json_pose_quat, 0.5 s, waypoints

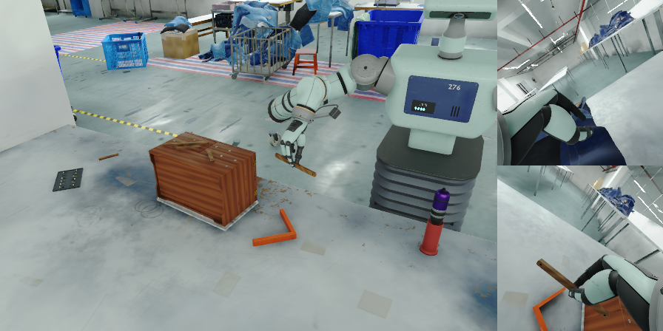R 509 -284 247, 5 12 -99, 92 -39 0, 0, tips 13 32 104, 14 46 105, 6 38 53. L 605 402 314, 30 -24 -92, -95 -8 -29, 6, tips 13 -26 104, 13 -52 105, 5 -36 62. Base. Camera 1341 86 750, -74 -46 -49, -51 86 -4
{"right": {"position": [0.509, -0.284, 0.247], "rotation": [0.037, -0.832, -0.551, -0.055], "gripper": 0.000, "thumb": [0.013, 0.032, 0.104], "index": [0.014, 0.046, 0.105], "middle": [0.006, 0.038, 0.053]}, "left": {"position": [0.605, 0.402, 0.314], "rotation": [0.018, -0.706, 0.680, -0.196], "gripper": 0.006, "thumb": [0.013, -0.026, 0.104], "index": [0.013, -0.052, 0.105], "middle": [0.005, -0.036, 0.062]}, "base": [0.000, 0.000, 0.000]}

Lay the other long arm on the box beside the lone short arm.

{"right": {"position": [0.509, -0.289, 0.246], "rotation": [0.039, -0.832, -0.550, -0.057], "thumb": [0.014, 0.044, 0.100], "index": [0.016, 0.035, 0.101], "middle": [0.006, 0.038, 0.052]}, "left": {"position": [0.605, 0.397, 0.317], "rotation": [0.020, -0.706, 0.680, -0.195], "gripper": 0.005, "index": [0.013, -0.052, 0.106]}, "base": [0.002, -0.118, -0.005]}
